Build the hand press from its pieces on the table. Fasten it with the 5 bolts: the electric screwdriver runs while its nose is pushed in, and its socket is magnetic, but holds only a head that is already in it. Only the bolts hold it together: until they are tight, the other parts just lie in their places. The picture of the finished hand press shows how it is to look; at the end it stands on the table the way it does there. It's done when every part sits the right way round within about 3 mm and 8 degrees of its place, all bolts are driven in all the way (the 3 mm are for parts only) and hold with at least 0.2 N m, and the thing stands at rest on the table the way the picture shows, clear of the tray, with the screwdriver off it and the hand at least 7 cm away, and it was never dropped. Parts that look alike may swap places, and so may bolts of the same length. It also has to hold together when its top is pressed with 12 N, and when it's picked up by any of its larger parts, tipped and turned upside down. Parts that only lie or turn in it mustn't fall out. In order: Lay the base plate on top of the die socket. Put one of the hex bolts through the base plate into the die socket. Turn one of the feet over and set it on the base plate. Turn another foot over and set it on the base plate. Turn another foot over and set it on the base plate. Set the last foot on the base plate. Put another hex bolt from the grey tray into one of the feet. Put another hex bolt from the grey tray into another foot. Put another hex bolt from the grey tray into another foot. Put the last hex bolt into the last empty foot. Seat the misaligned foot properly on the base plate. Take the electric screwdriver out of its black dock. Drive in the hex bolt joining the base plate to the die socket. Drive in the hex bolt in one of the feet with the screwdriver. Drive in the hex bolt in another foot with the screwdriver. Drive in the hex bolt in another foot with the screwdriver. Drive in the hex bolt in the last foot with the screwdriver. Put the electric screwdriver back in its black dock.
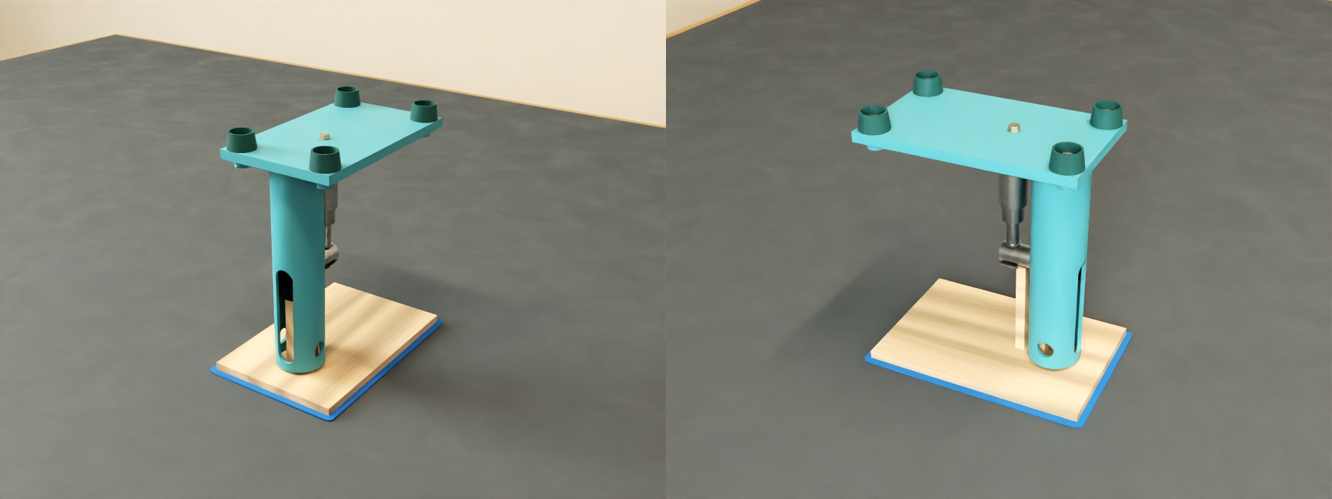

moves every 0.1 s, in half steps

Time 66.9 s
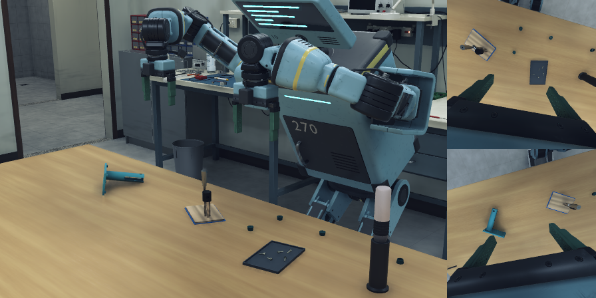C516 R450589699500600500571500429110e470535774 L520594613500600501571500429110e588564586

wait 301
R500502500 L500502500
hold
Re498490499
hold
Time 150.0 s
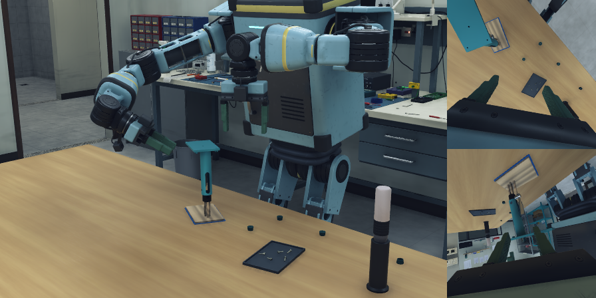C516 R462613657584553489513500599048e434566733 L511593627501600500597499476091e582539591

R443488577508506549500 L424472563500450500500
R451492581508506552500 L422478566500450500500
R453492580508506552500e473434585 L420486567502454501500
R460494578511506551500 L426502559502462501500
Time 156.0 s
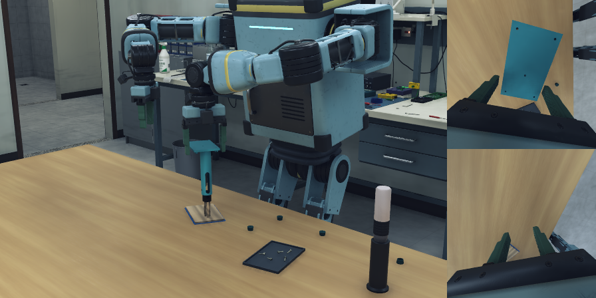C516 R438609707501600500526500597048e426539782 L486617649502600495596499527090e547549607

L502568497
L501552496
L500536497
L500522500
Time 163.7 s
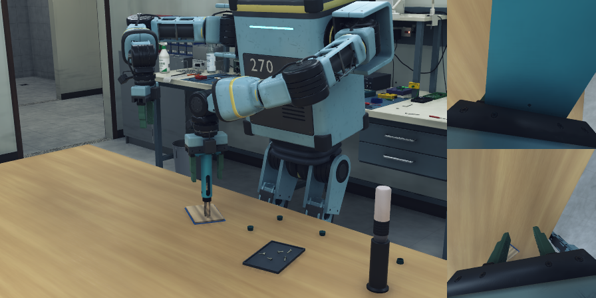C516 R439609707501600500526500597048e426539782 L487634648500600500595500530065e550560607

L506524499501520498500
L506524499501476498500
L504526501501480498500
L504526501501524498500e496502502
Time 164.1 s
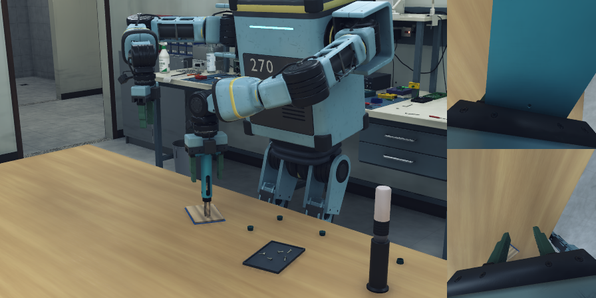C516 R439609707501600500526500597048e426539782 L487634648500600500595500530065e550560607

L506526499501520498500
L504526501500476500500
L504526501501480498500
L504526501501524498500
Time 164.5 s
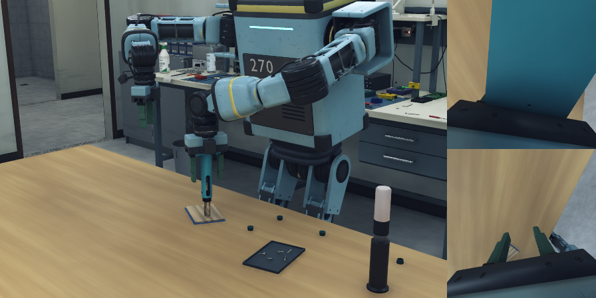C516 R439609707501600500526500597048e426539782 L487634648500600500595500530065e549559607

L504528501501520498500
L504528501501476498500
L504524501501480498500
L506526499501524498500
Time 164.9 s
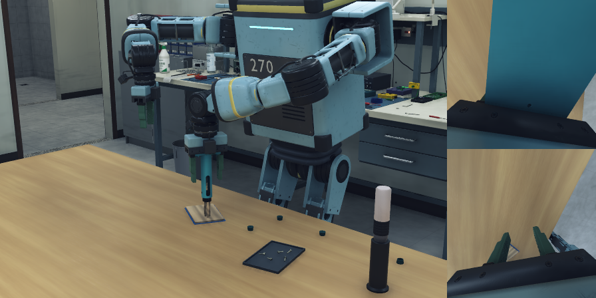C516 R439609707501600500526500597048e426539782 L487634648500600500595500530065e549559607

L504526501501520498500
L504526501501476498500
L504526501501470498500
L504526501502498501500
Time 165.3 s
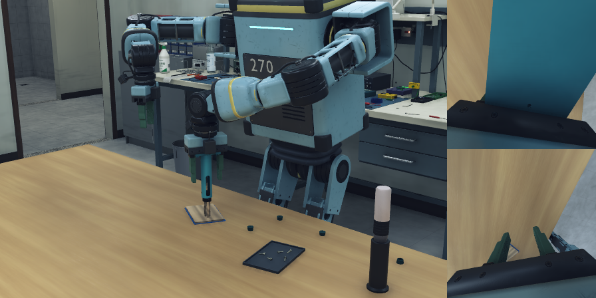C516 R439609707501600500526500597048e426539782 L487635648500600500595500532065e549560607

L506528499503508500500
L504528501501508498500
hold
hold
hold
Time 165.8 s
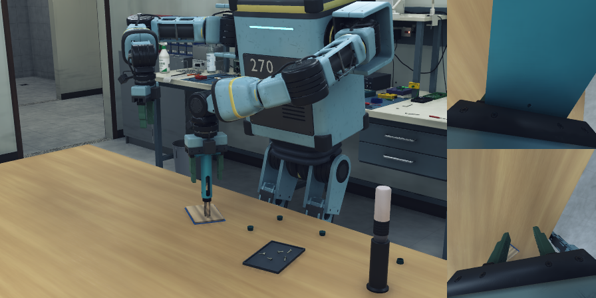C516 R439609707501600500526500597048e426539782 L487635648500600500595500530065e549559607

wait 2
L506530499
L506534499501506498500
L506534499501520498500
L506534499501530498500
L506536499501500498500
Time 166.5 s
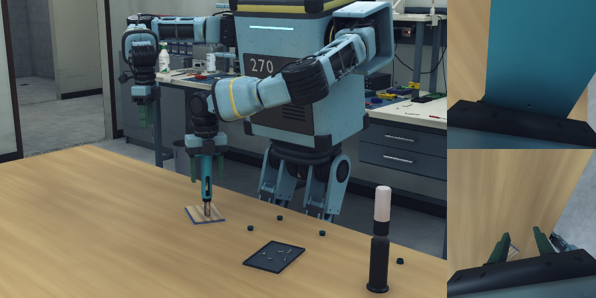C516 R439609707501600500526500597048e426539782 L487635648500600500597500525065e549559607

L506536499501470498500
L506536499500492500500
L506536499501530498500
L506536499501510498500
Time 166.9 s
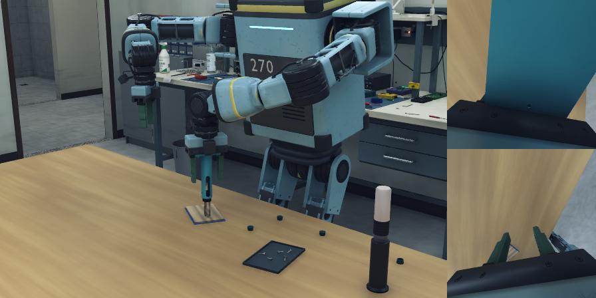C516 R439609707501600500526500597048e426539782 L487635648500600501597500525065e549560607

L506536499501470498500
L506536499500492497500
L506536499501530498500
L506538499501510498500
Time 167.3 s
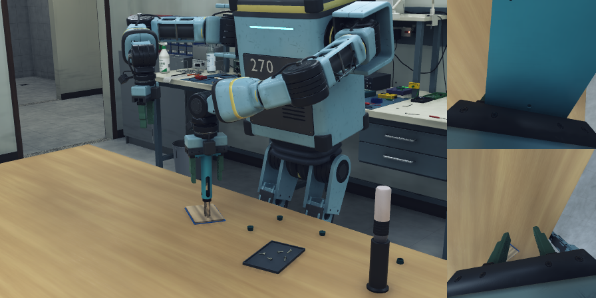C516 R439609707501600500526500597048e426539782 L487635648500600500596500529065e549560607

L506538499501470498500
L506538499500490497500
L507538498501530498500
L507538498501510498500
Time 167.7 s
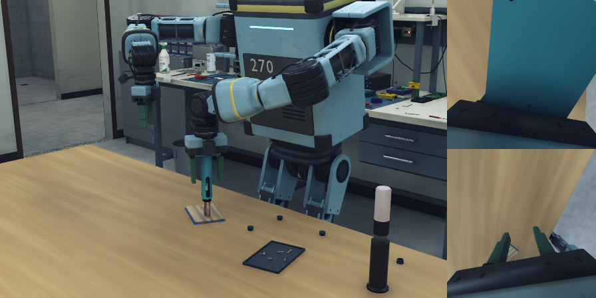C516 R439609707501600500526500597048e426539782 L487635648499600501597501525065e550560607

L507538498500470497500e501518506
L507540498500492497500
L507540498501530498500
L507540498500510497500
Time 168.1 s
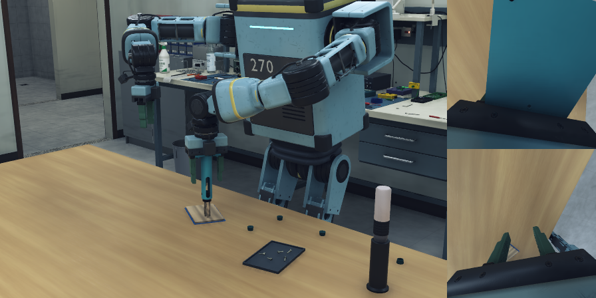C516 R439608707501600500526500597048e426539782 L487635648499600501596501529065e550560607

L507540498500470497500
L507540498500490497500
L505544496501530498500
L505540496501510498500
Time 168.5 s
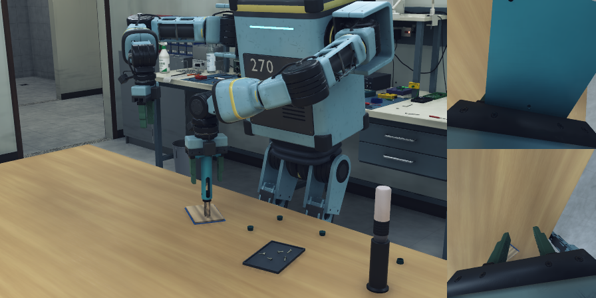C516 R439609707501600500526500597048e426539782 L487636648499600500596501529065e549560607

L507540498501470498500
L507542498500490497500
L505544496501530498500
L505542496501510498500
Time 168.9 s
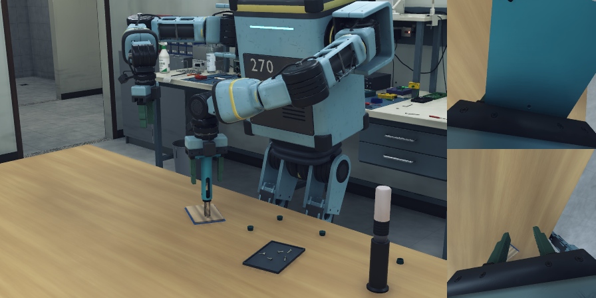C516 R439608707501600500526500597048e426539782 L487636648499600500597501525064e549560607

L507546498501470498460
L507542498500492497490
L507542498501534498490
L506542499501512498490
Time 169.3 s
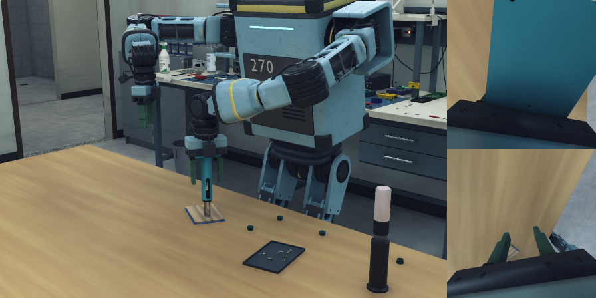C516 R439609707501600500526500597048e426539782 L487636648500600501597500524064e549560607

L507542498500466500500
L507542498498488499500e498518506
L505546496501530498460
L507542498501508498490
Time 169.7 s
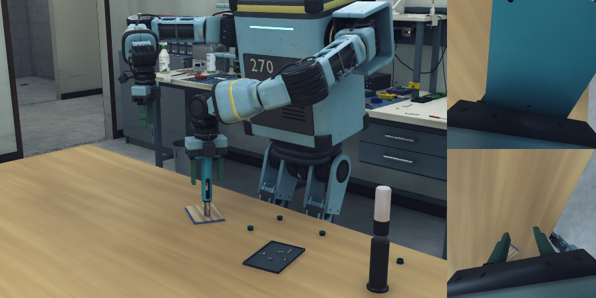C516 R439608707501600500526500597048e426539782 L487636648499600500596501527064e549560607

L508542496501464498490
L507542498498490499490
L505542496500534497500
L505542496501510498500
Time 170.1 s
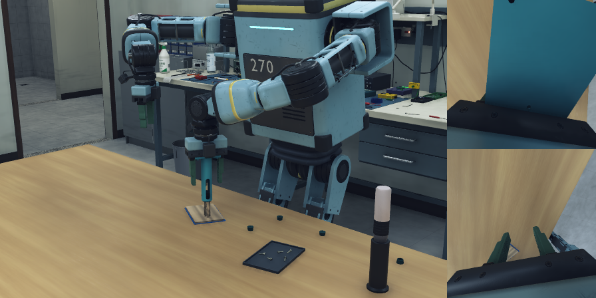C516 R439608707501600500526500597048e426539782 L487637648500600500597500524065e549561608

L508542496500468500500
L507542498500492500500
L505540496501532498490
L505540496500508497490
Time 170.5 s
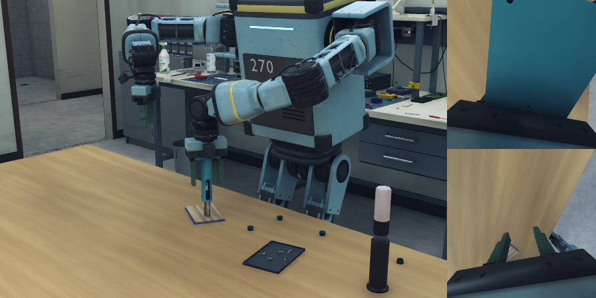C516 R439608707501600500526500597048e426539782 L487637648499600501597500523065e549561608

L507540498500466497490
L508540496500490500490
L506540495500534500500
L506540495500510497500
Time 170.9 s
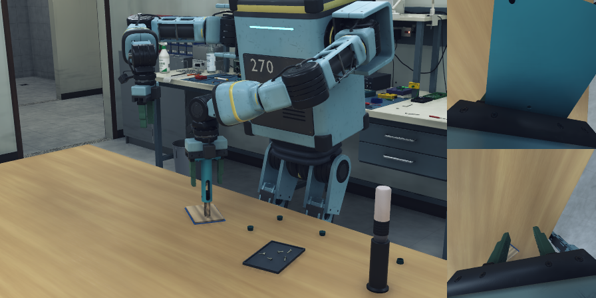C516 R439608707501600500526500597048e426539782 L487638648500600501597500524065e549561608

L508540496498468499500e504520505
L508540496500490500500
L506544495501532498460
L506540495500510497490
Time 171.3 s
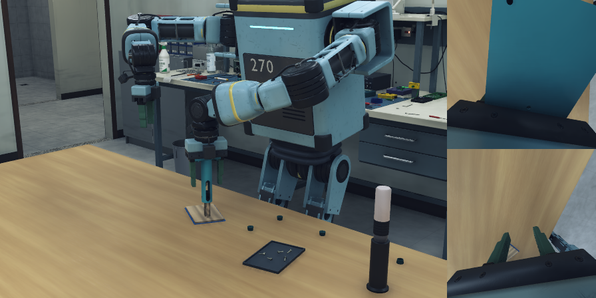C516 R439608707501600499526500597048e426539782 L487638648500600501597500523064e549561608

L508540496498466499490
L506540495498488499490
L506540495501534498490
L506540495501510498490
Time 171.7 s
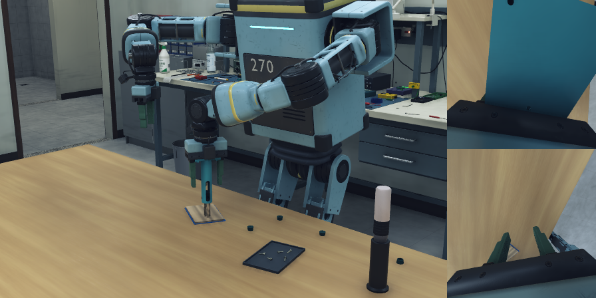C516 R439608707501600500526500597048e426539782 L487638648500600501597500523065e549561608

L508540496498466499500
L506540495498490499500
L506544495501530498500
L506540495501508498500
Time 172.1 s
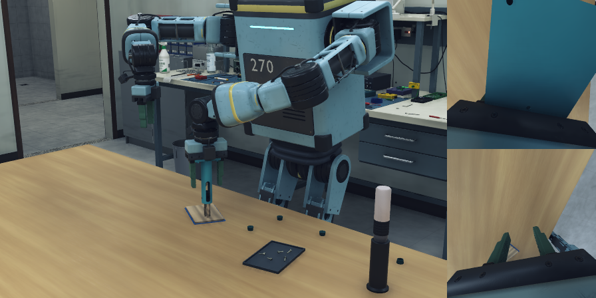C516 R439608707501600499526500597048e426539782 L487639648500600501597500525065e549562608

L506540495498468499500
L506540495498492499500
L506542495501532498500
L506540495501510498500e500514503
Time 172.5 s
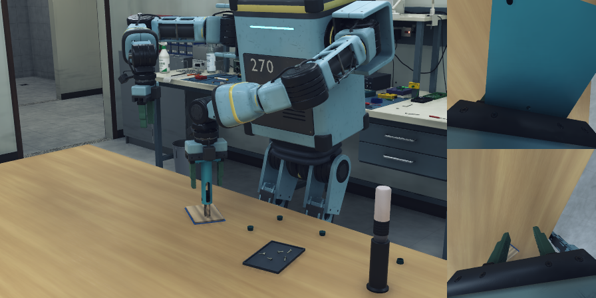C516 R439608707501600499526500597048e426539782 L487639648499600501597500524064e549562608

L508540496498468499490
L506540495498492499490
L506538495501534498490
L506538495501510498490
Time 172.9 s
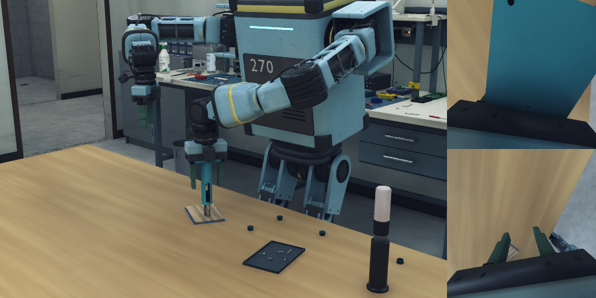C516 R439608707501600499526500597048e426539782 L487640648500600501597500524064e549562608

L508538496498466499500
L506536495497490500500
L506518495500534500460
L506514495501510498490
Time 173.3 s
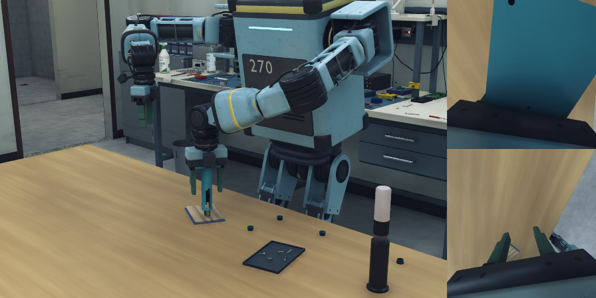C516 R438608707501600499526500597048e426539782 L487644648499600500597501522065e549564609

L507506498501462498490
L505506496500472500490
L505504496500508500500
L505504496500516500500
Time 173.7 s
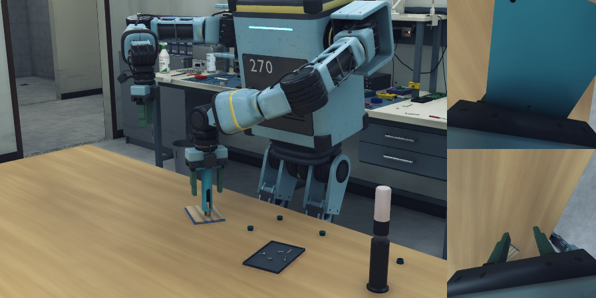C516 R438608707501600499526500597048e426539782 L487644648499600500595501532065e549565609

hold
hold
hold
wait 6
L505504496
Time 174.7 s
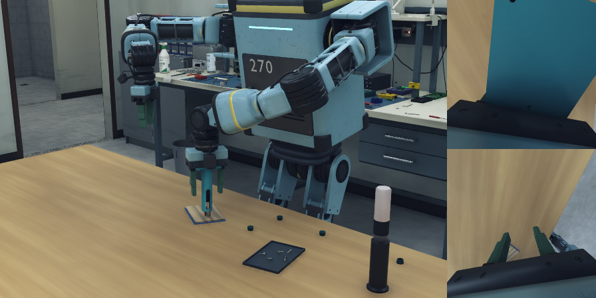C516 R438608707501600500526500597048e426539782 L487644648499600500596501528065e549565609

L502506497
L500512497500500497500
L500516497
L500518497
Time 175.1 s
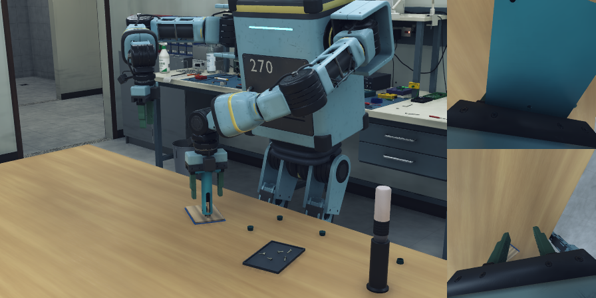C516 R438609707501600500526500597048e426539782 L487647648500600500596500528065e549566610

L501516496
L501512496
hold
hold
hold
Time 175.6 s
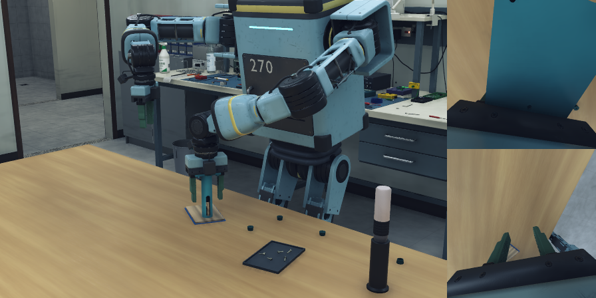C516 R438609707501600500526500597048e426539782 L487649648500600500596500528065e549567610

hold
hold
L501502496
hold
L500504497
hold
L500506497
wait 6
L501502498
L501502498500500500525
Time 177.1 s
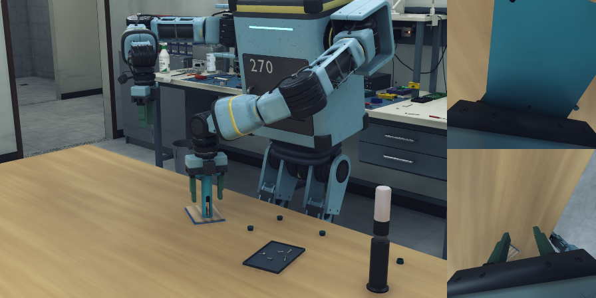C516 R438609707501600500526500597048e426539782 L487649648500600500596500528066e549567610

L501500498
hold
hold
hold
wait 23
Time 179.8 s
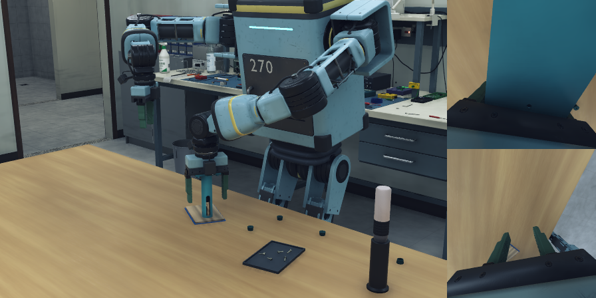C516 R438609707501600500526500597048e426539782 L487649648500600500596500528090e549567610

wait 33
L500496500
L500484500
L498468499
L498444499
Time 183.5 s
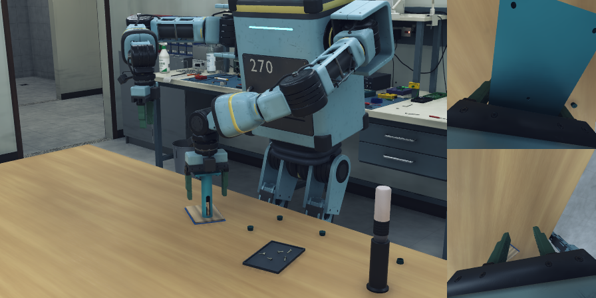C516 R438609707501600500526500597048e426539782 L487646648500600500596500528090e549566609

L500426500
L500412500e501446483
L501406498501498498492
L506410492501490498500
